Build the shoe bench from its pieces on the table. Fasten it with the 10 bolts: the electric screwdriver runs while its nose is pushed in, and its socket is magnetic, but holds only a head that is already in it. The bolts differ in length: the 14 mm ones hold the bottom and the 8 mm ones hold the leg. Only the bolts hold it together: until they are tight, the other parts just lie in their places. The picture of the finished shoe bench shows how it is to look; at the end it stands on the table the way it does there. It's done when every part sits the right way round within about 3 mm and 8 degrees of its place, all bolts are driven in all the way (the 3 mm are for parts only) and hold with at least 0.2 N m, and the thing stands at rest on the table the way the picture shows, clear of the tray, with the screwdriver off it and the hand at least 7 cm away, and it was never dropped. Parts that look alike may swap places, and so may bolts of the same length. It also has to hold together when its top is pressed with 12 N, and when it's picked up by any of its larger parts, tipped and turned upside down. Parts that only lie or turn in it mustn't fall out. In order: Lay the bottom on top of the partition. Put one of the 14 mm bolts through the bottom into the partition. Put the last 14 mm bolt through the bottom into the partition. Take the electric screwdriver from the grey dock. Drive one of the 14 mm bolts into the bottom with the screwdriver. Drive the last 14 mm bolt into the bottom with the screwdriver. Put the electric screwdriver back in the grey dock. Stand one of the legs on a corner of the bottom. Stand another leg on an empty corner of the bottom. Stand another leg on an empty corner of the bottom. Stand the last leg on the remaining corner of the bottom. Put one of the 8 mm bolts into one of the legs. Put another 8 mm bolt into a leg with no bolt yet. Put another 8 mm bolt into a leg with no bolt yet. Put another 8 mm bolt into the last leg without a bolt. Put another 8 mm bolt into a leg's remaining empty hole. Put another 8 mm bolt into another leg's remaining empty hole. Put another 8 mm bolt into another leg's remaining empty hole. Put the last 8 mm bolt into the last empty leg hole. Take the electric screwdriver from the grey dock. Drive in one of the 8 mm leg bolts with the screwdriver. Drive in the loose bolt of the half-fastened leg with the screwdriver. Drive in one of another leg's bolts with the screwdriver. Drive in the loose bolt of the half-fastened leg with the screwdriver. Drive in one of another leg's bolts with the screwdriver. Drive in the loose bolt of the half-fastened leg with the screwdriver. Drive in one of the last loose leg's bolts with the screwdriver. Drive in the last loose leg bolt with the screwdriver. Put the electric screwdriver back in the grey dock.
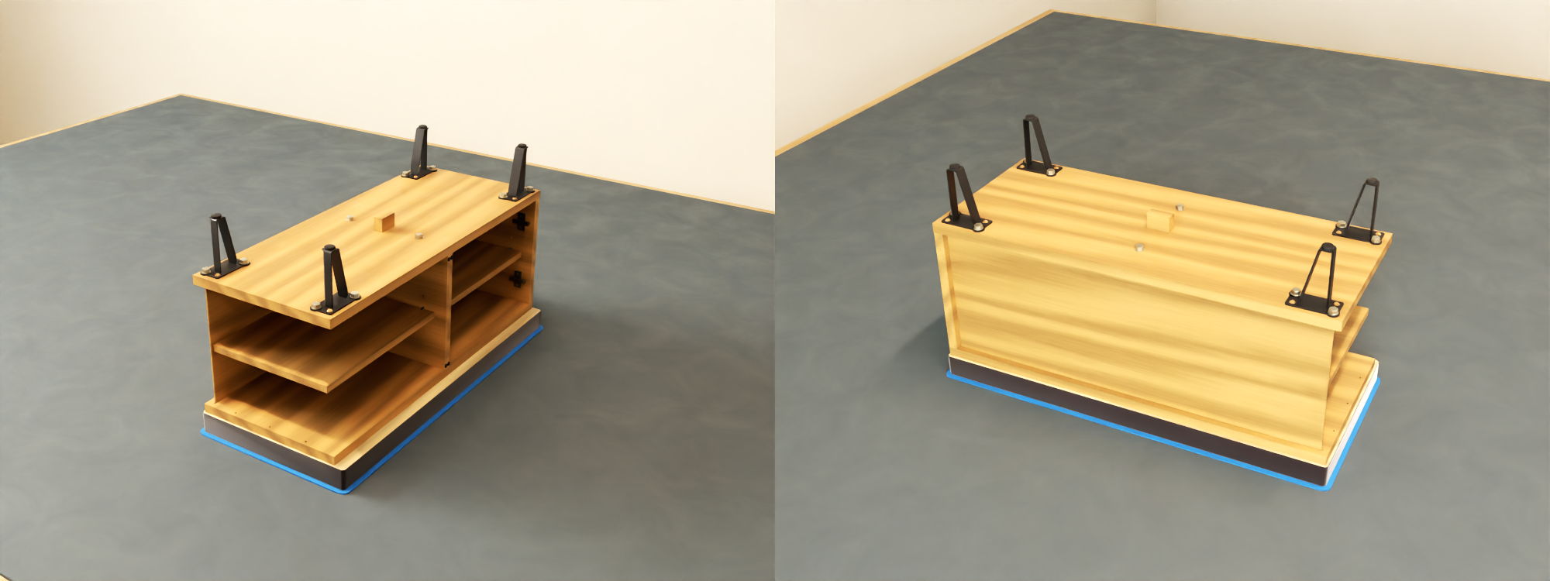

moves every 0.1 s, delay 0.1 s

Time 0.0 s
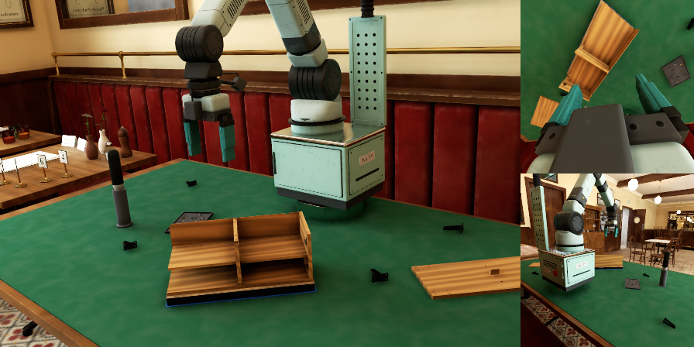C517 R470566516500600500425500567094e509465574

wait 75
R503500499500501500460
R510500494500504500460
R520502489500507501460
R531506483500510501460
R540509478501512500468
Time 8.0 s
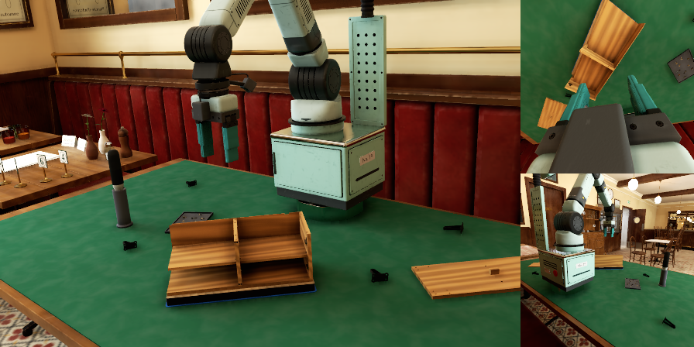C517 R479567512499600500432499573054e513465572

R544513476501513500500
R546515476500512500500
R546517478500511499500
R547519478500510499500
R548520479500509500500
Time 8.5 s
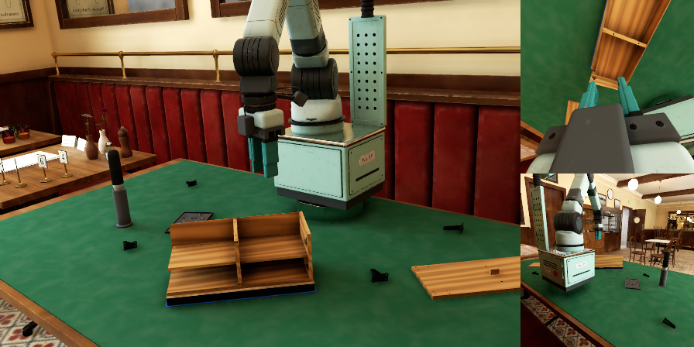C517 R503576501500600501449499586036e522468563

R548521481500508500500
R548520483500508499500
R546520485500507499500
R547520487500507499500
R549521489500507499500
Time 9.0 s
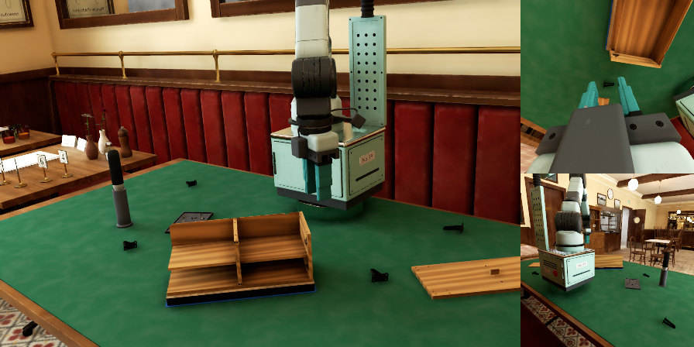C517 R529586494501600502462498593036e534474554

R550521490500506499500
R549522492500506500500
R548522492500506500500
R550522494500506500500
R550522496500505500500
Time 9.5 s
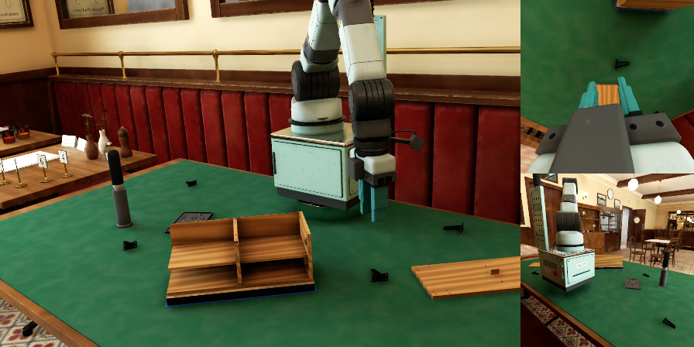C517 R556598491501600503473498596036e549482547

R550521498500505499500
R549521500500505500500
R550520501500505500500
R550520501500505500500
R550520503500505500500
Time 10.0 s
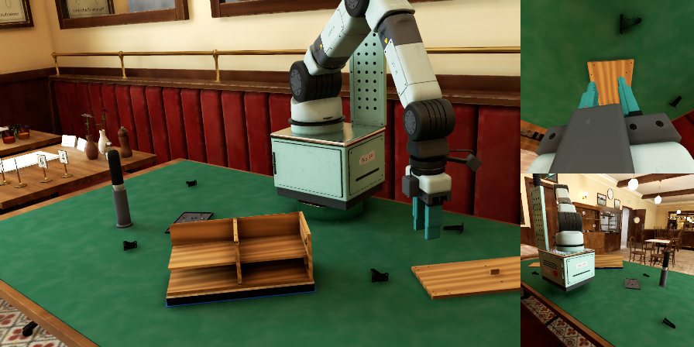C517 R582609492501600503483497598036e566492544

R551521506499505500500
R549520507499505500500
R547518508499504501500
R544516509498504501500
R534512507498503500500
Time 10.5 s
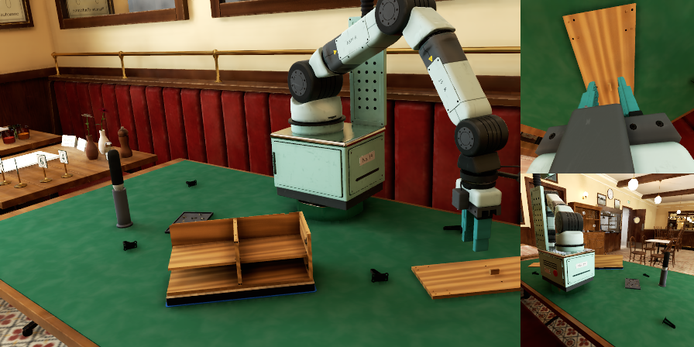C517 R608619497500600501491499600036e584502547

R523508504499503500500
R510504501
hold
R500500500
hold
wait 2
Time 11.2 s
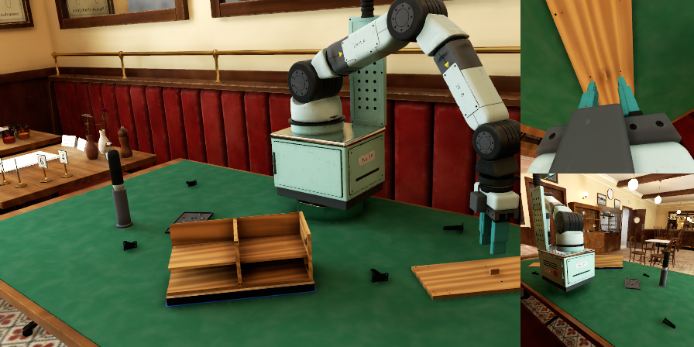C517 R614622498500600500494500600036e588505549

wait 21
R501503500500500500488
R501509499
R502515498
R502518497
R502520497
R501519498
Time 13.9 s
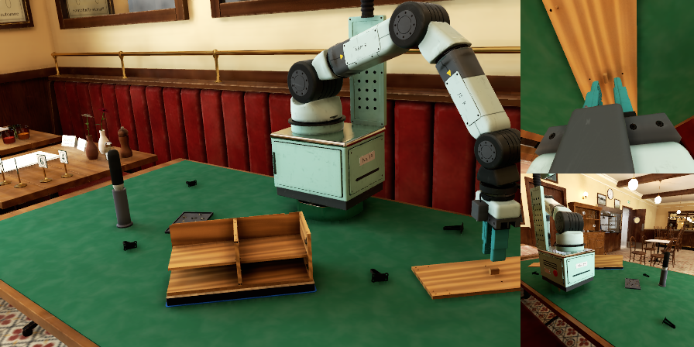C517 R615628497500600501494499600024e589511547

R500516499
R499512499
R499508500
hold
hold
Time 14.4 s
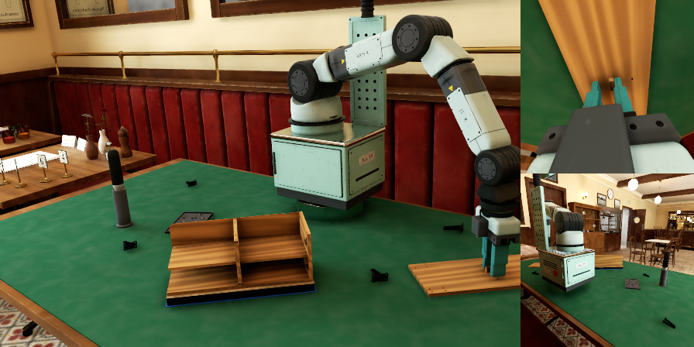C517 R615635497500600501494499600024e590516545

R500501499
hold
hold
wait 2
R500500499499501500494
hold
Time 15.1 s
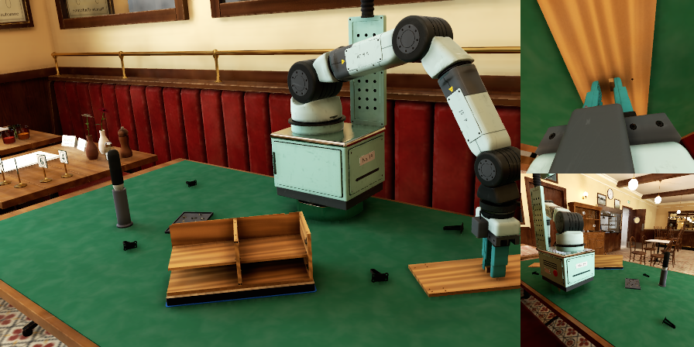C517 R615635497500600501494499600024e590516545

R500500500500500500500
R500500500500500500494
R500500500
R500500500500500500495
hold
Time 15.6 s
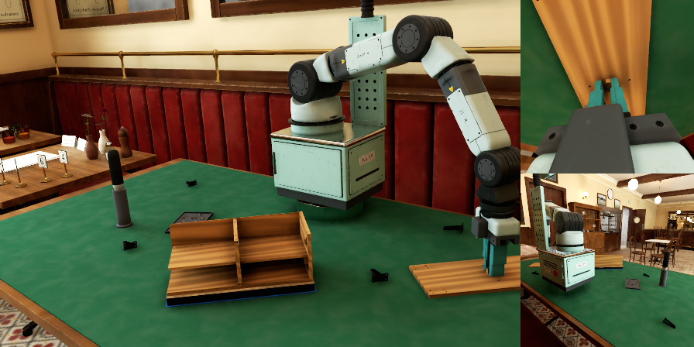C517 R615635497500600500495500600010e590516545

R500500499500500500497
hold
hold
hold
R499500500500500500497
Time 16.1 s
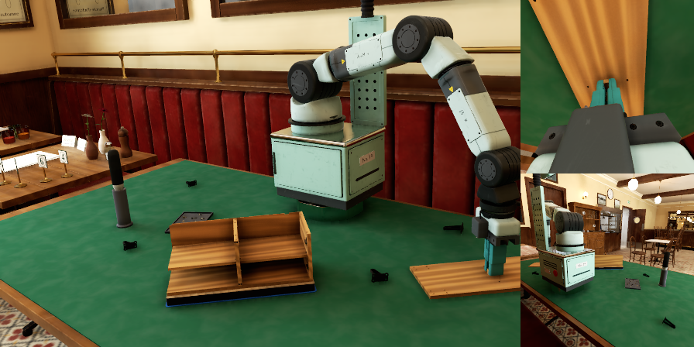C517 R615635497500600501495499600007e590516545

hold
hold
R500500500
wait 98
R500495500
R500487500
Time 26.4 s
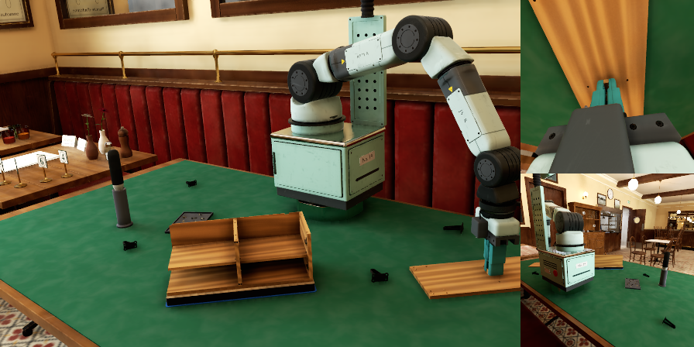C517 R615634497500600501495499600007e589515545

R497475500496497497500
R491464500489494490500
R484457499483491487500
R479455499478489487500
R478455499474488489500
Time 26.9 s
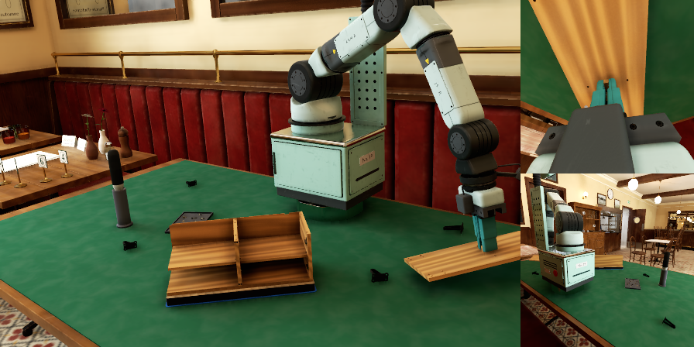C517 R609616497519596480484524596007e574493548

R478455496472489493500
R479455495472490497500
R479456496471492500500e487473521
R479457497470493504500
R481458498470494507500
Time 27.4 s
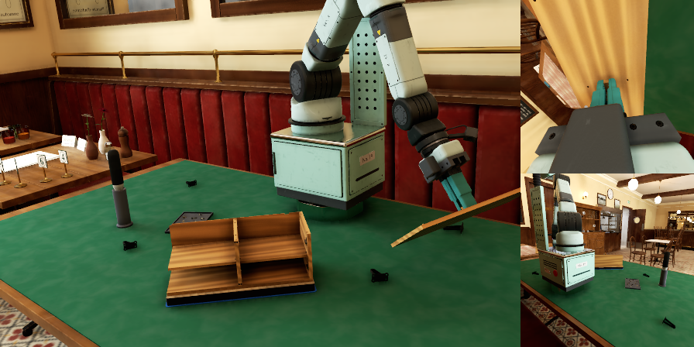C517 R597593494533572439471569566007e560475557

R480459498470497509500
R480458499470499512500
R480459499472500514500
R480461498474502516500
R480463499475504518500
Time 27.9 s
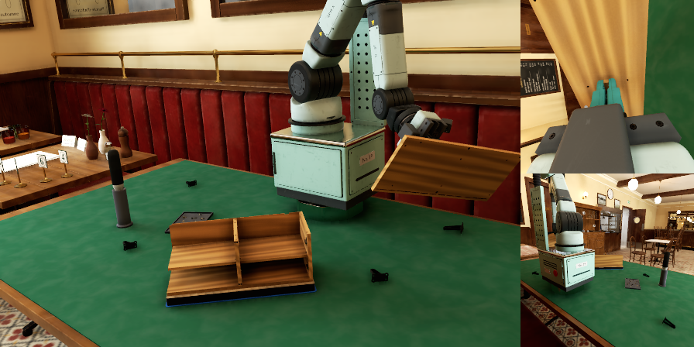C517 R587571493524537410453585523007e566471566

R481463501475506519500
R482464501476507520500
R483465500478509521500e521507504
R484466500480511522500
R486469501482512521500
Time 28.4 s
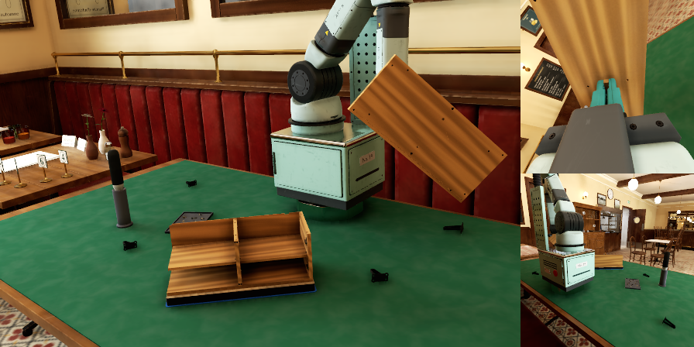C517 R577552493504500400426567497007e575473570

R488475502486511518500
R492483502490509514500
R495490502494506509500
hold
hold
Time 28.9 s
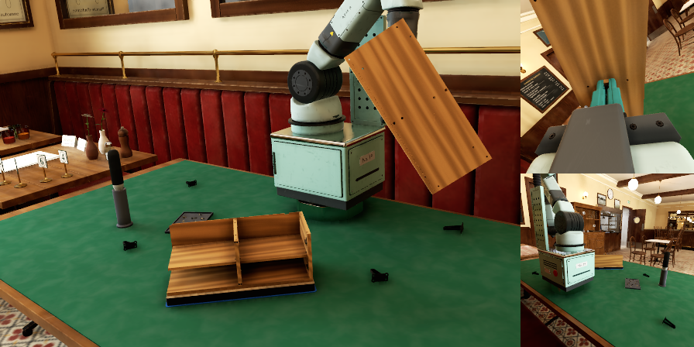C517 R573544494492482402413549498007e580475571

hold
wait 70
R495502498501500498500
R487506494505499494500
R477513488510499490500
R467520484516501487500
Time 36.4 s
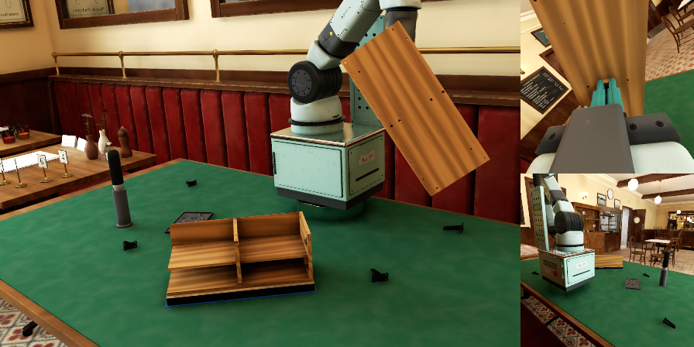C517 R569546492492488401416554500007e575473569

R459526482520503485500
R455529482523504485500
R452530483525506485500e466487502
R451530485525507485500
R451529487525508486500
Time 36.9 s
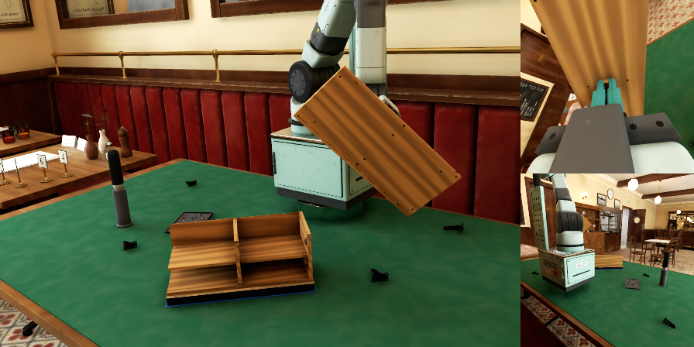C517 R547561482487531406433567531007e557467567

R449527488526509486500
R450525489526510486500
R449525491526511486500
R451525493525511487500
R449524496525511487500
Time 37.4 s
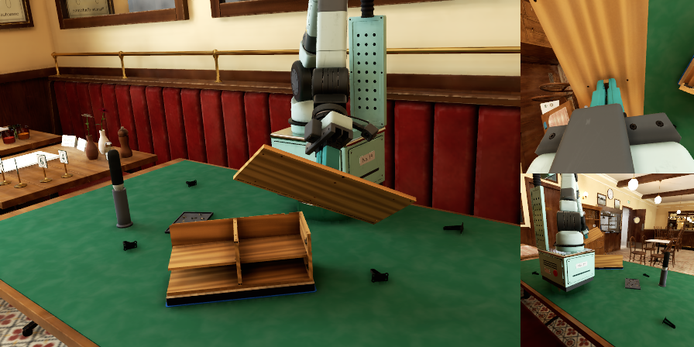C517 R521575474485574435457555572007e538469561

R450524498525511487500
R448523499525512488500
R451522501525511488500
R453521503524511489500
R460517503520509491500
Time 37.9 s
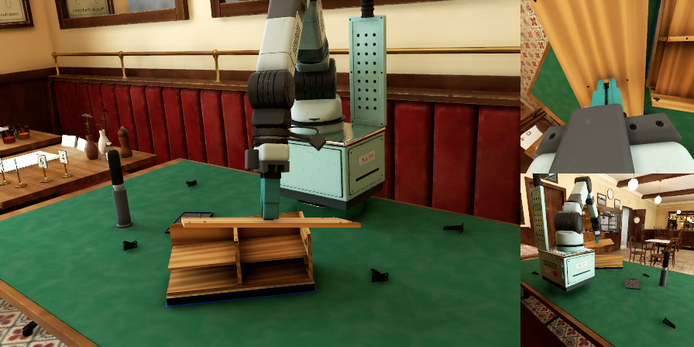C517 R494587472494598479483520597007e518486545

R472512502515507494500
R483506501509504497500
R493502500504502499500
hold
hold
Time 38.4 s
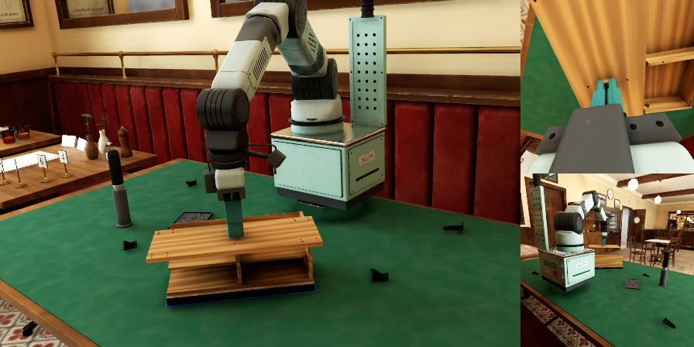C517 R483592472501600499494501600007e512497539

hold
hold
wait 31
R500500505
R500500514
R500499523
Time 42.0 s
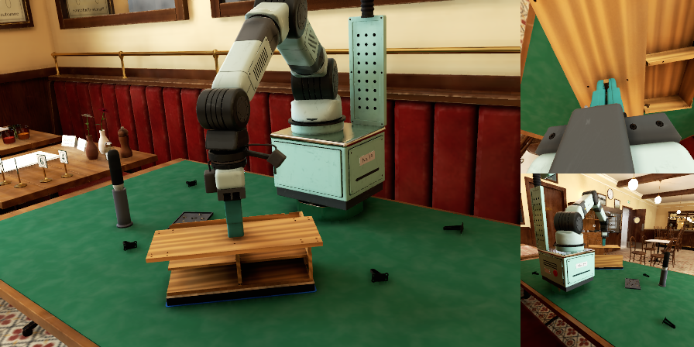C517 R483592473500600499493501600007e513495540

R500500531
R500501535
R500502536501500500500
R499503536
R499504537
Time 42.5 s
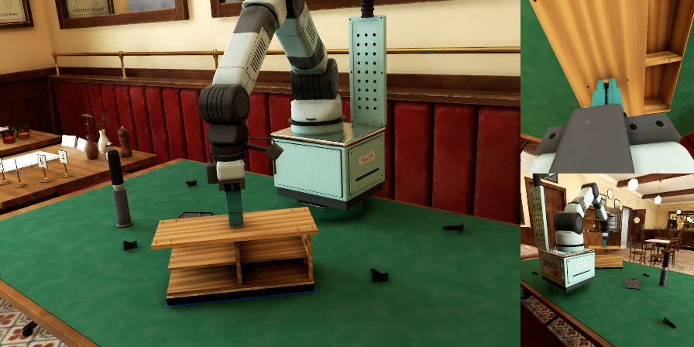C517 R482593490500600499493501600007e512484549

R499505536
R500507535
R500510531
R500512520
R499512511
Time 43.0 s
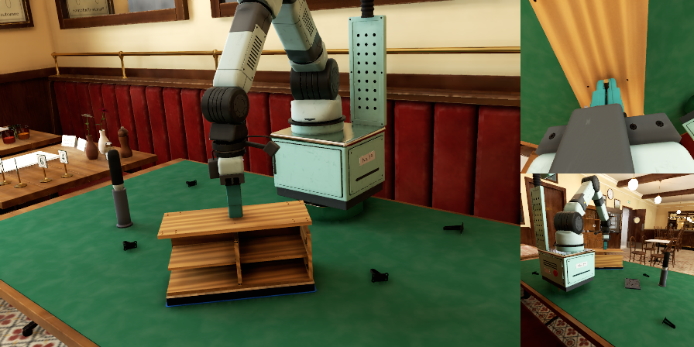C517 R481597508500600499493501600007e510478555

R499510504
R500507501
R500505500
R500503500
R500501499
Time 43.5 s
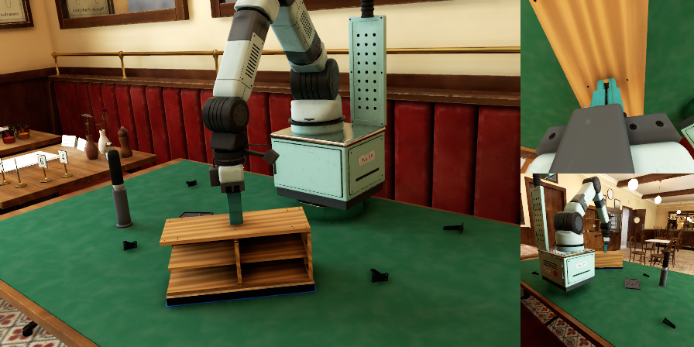C517 R481602510500600500493500600007e509480553

R500501499
R500502500
R500502500
hold
R500503500
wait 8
R500503500500501500500
R501503500500502500500
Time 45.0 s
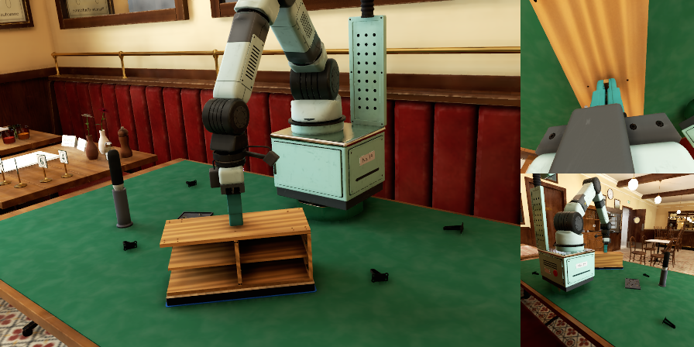C517 R481602510500600500493500600007e509481553

R502502501500502500500
R502502501500502500500
hold
R501502502500500500500
hold
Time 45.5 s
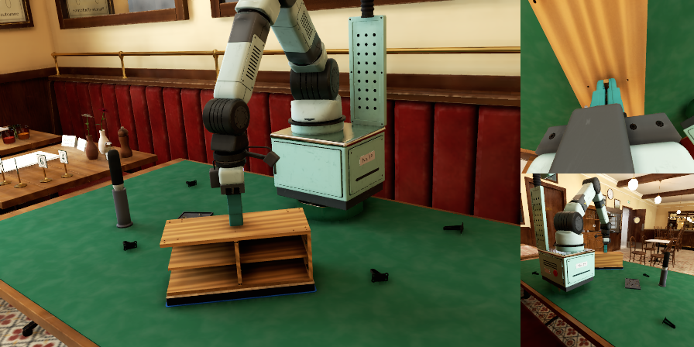C517 R481602510500600500494500600007e509481553

R500502502500499500500
R500502502500498500500
R499502502
R498502501500498500500
R498502501500498500500
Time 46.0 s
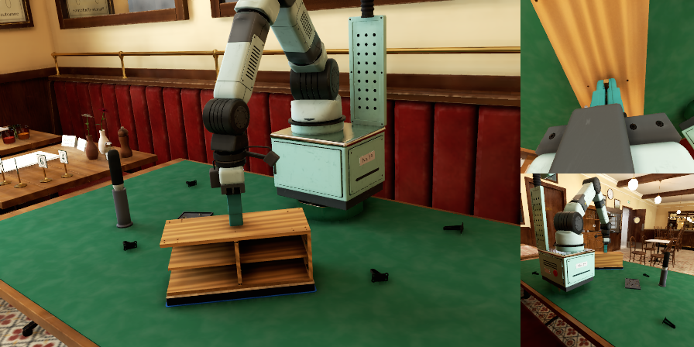C517 R481602509500600500492500600007e509481553

R498502501500498500500
hold
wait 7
R499502500500500501500
R500502500500501500500
R501502499500501500500
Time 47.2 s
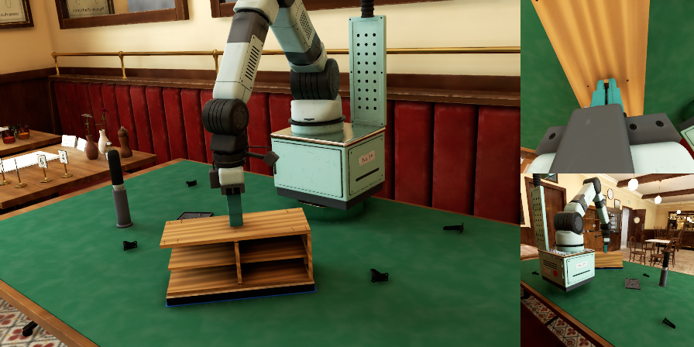C517 R481603509500600500492500600007e509481553

hold
R502501499
hold
R503501500500500500500
R503502501
hold
R502502502
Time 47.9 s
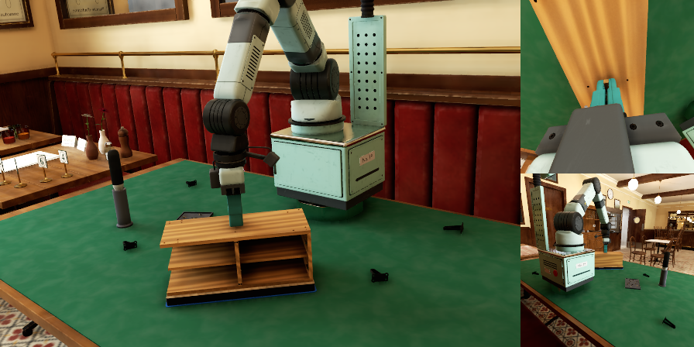C517 R481603510500600499493501600007e509481553

hold
R501502502
R500502502
hold
R499502501
hold
R499502500
R500502500
R501502500500501500500
R502502500500502500500
R502502501500503500500
hold
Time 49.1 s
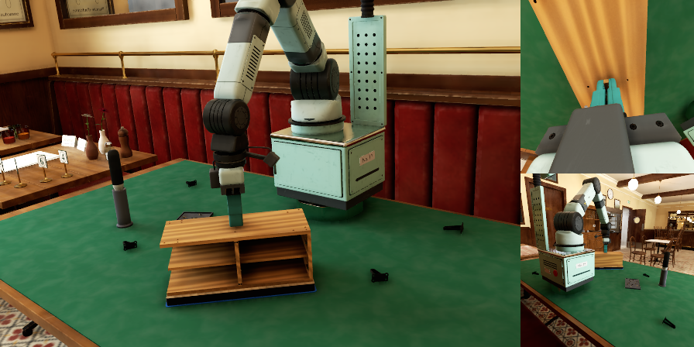C517 R481603509500600500495500600007e509481553

R502502502
R502502502501500499500
R501502502501499499500
R500502502
R499502502500499500500
R499502502500498500500
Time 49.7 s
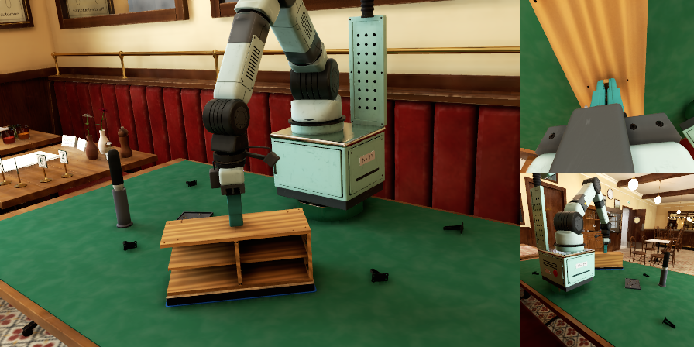C517 R481603510500600500493500600007e509481553

R498502501
R497502501501498500500
hold
hold
hold
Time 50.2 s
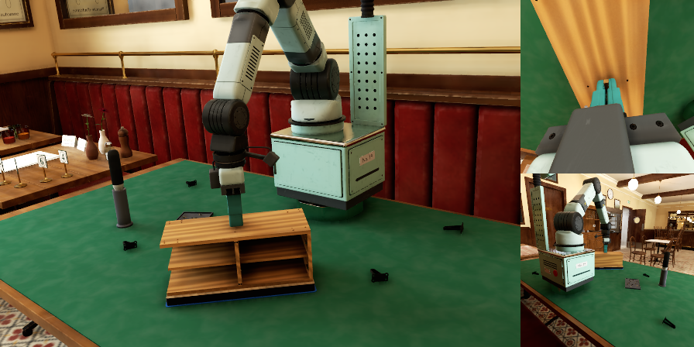C517 R481603510500600500492500600007e509481553

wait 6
R498502500
R499502500500500500500
R500502500500501500500
R500503500500501500500
R501503500500501500500
R501502500
R501501500
R501500500500500500529
hold
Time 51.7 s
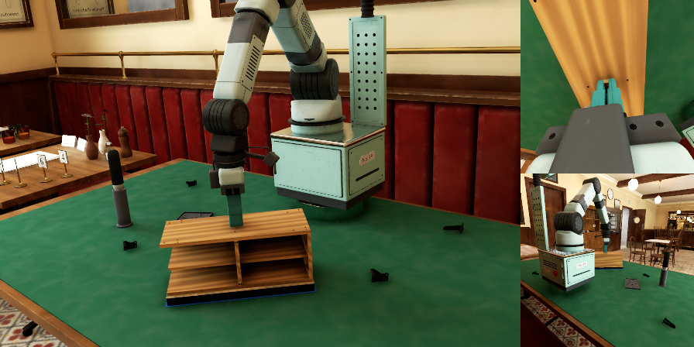C517 R481603509500600500493500600007e509481553

hold
hold
hold
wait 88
R500497500
R499489501
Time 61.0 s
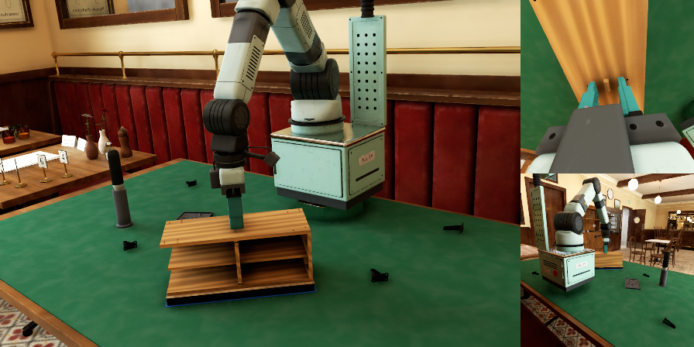C517 R481603510500600500493500600036e509481553

R495482506500498500540
R484480518500492499540
R475483531501487498540
R470488539502483498540
R469494542502481499500
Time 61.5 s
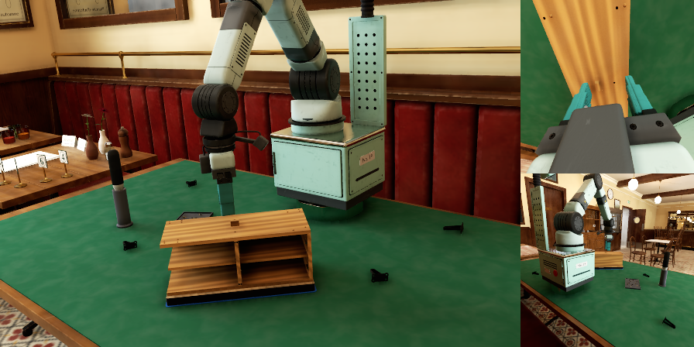C517 R473594519502600501480499598075e504474563

R471501544502481499500
R471507546503480499500
R473513546504479499500
R475516544504480498500
R478518545504481498500
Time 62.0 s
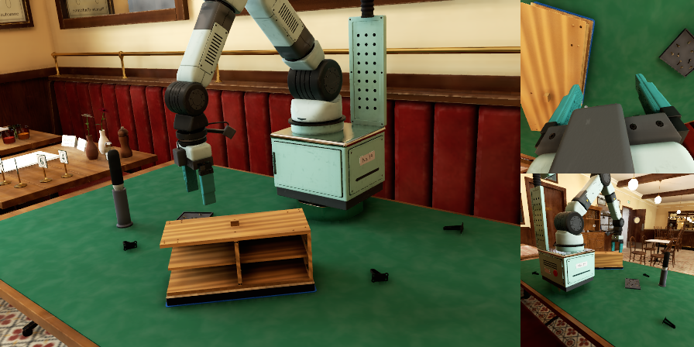C517 R456597541502600507445496584093e491475573

R480521547503480498500
R483524544503481498500
R483527545504481497500
R486528544505481497500
R488529544504482497500
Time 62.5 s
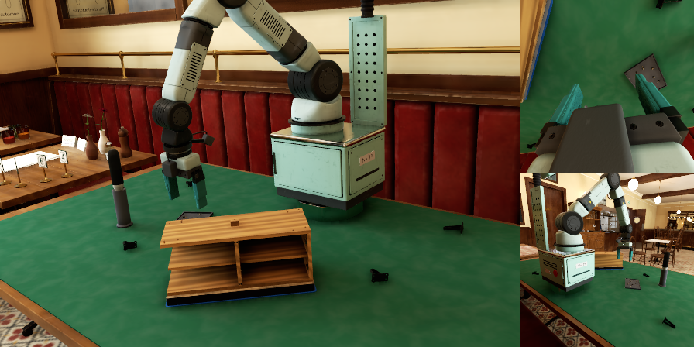C517 R445609565503599514419494559093e477482579

R490531545504482496500
R491532544504483495500
R493530541504484495500
R496528538503485496500
R498521529502488497500
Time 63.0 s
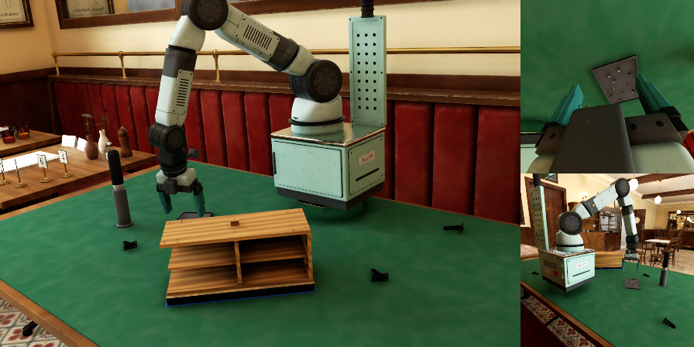C517 R439626588505597523405498530093e464494585

R500514520502492498500
R500506509
hold
hold
hold
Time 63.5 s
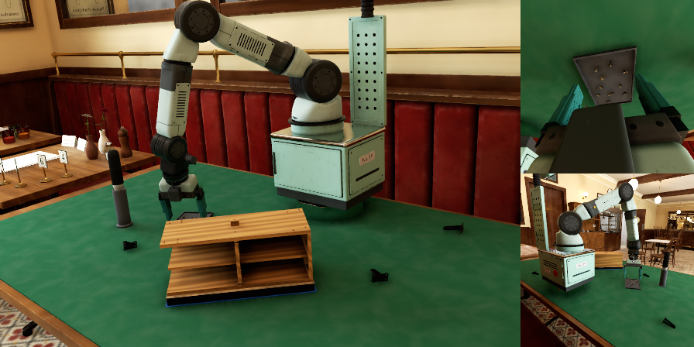C517 R439631595505597525402500520093e462497586

hold
R500500500
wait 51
R500499500
R501495502501502498500
R502491503503505496460
R502490505505511493460
R504491508508517489460
